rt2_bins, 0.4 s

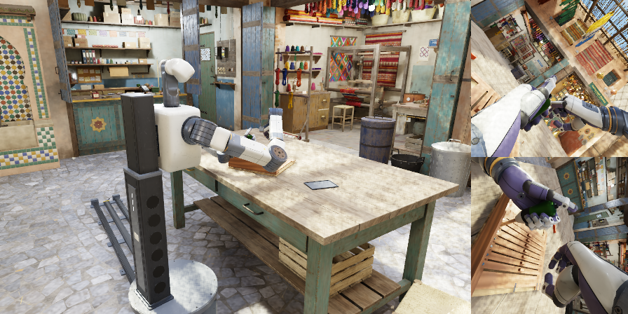R 658 -60 173, 50 -4 -86, 9 100 0, 1, tips 17 35 106, 18 59 108, 6 43 74, -10 40 66, -21 39 60. L 583 -14 190, 58 -78 23, -76 -62 -19, 0, tips 67 -94 79, 21 -44 86, 5 -36 78, -11 -32 73, -28 -42 76. Base. Camera -670 -1299 609, 62 73 -28, 76 -64 -1

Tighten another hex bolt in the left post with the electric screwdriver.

0 128 129 128 128 128 128 252 128 128 128 128 128 128 128 128 128 128 128 128 128 128 128 128 128 127 128 128 128 255 128 128 128 128 128 128 128 128 128 128 128 128 128 128 128 128 128 128
